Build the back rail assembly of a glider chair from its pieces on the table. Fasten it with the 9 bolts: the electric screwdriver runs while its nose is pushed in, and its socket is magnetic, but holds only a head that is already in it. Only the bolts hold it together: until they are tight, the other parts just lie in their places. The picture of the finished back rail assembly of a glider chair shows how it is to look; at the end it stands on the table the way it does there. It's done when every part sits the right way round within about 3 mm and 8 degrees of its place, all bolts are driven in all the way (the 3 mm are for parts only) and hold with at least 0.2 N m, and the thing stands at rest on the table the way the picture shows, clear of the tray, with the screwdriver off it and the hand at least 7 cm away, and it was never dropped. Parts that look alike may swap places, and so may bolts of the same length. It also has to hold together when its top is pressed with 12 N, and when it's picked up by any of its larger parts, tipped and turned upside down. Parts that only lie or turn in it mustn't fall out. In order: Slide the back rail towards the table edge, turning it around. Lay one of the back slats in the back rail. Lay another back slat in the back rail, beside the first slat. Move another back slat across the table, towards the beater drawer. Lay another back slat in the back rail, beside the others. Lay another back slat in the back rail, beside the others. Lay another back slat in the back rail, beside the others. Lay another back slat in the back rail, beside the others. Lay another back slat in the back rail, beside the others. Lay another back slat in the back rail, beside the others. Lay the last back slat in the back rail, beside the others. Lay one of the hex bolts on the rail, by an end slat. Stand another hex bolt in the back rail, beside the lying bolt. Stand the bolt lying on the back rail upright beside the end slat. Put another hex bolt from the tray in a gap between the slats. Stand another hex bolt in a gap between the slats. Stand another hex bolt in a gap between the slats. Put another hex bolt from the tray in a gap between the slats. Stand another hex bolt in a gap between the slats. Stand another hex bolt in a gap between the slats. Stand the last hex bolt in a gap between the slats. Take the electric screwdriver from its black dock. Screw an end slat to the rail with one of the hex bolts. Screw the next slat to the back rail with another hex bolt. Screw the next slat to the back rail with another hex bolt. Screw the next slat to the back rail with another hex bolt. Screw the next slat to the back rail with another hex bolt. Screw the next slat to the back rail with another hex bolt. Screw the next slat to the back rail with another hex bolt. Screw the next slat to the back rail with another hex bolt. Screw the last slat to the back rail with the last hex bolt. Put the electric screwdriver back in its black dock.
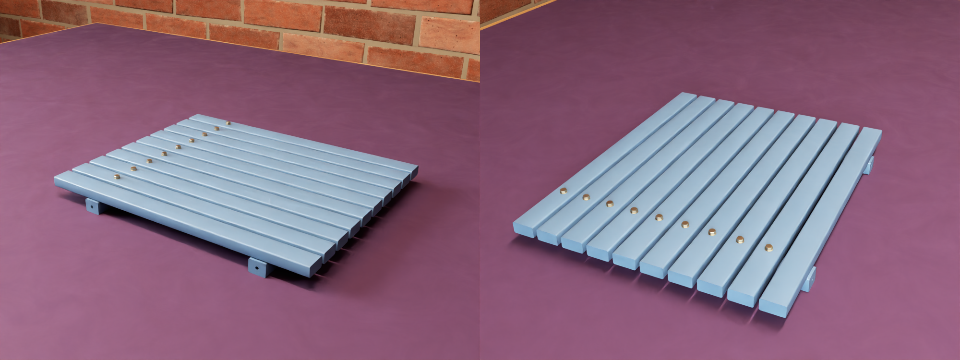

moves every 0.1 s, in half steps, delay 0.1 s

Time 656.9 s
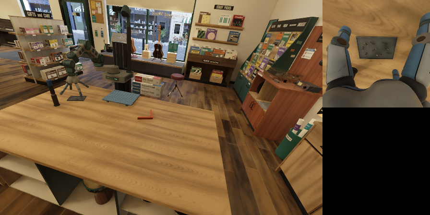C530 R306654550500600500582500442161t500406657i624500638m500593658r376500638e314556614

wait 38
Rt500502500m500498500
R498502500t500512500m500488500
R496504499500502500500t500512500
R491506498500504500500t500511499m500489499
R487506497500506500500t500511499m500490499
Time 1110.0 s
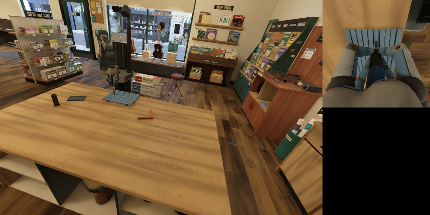C530 R390634577499600502585500552025t500477656i523500655m500522656r479500656e357532627

Rt499516492i475497485m494476486r528497483
Rt499516492i474497485m494476486r527497484
Rt499516492i474497485m494476486r527497484
Rt499516492i474497485m494476486r527497484
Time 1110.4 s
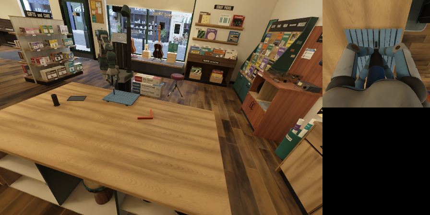C530 R390635577499600502585500553025t500477656i523500655m500522656r479500656e357532627

Rt499516492i475497485m494476486r527497484
R498508500t499516492i475497485m494476486r527497484
Rt499516492i475497485m494476486r527497483
Rt499516492i475497485m494476486r527497484
Rt499516492i475497485m494476486r527497484
Rt499516492i475497485m494476486r527497484
Rt499516492i475497485m494476486r527497484
Rt499516492i475497485m494476486r527497484
Rt499516492i475497485m494476486r527497484
Rt499516492i475497485m494476486r527497484
Rt499516492i475497485m494476486r527497484
Rt499516492i475497485m494476486r527497484
Rt499516492i475497485m494476486r527497484
Rt499516492i475497485m494476486r527497484
Rt499516492i475497485m494476486r527497484
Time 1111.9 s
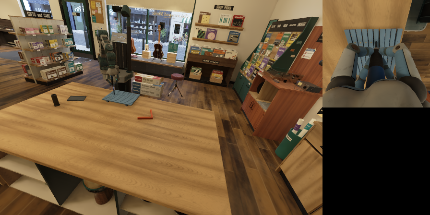C530 R390635577499600502585500552025t500477656i523500655m500522656r479500656e356532627

Rt499516492i475497485m494476486r527497484
Rt499516492i475497485m494476486r527497484
Rt499516492i475497485m494476486r527497484
Rt499516492i475497485m494476486r527497484
Rt499516492i475497485m494476486r527497484
Rt499516492i475497485m494476486r527497484
Rt499516492i475497485m494476486r527497484
Rt499516492i475497485m494476486r527497484
R500504500t499516492i475497485m494476486r527497484
R500500500t499516492i475497485m494476486r527497484
R498498500t499516492i475497485m494476486r527497484
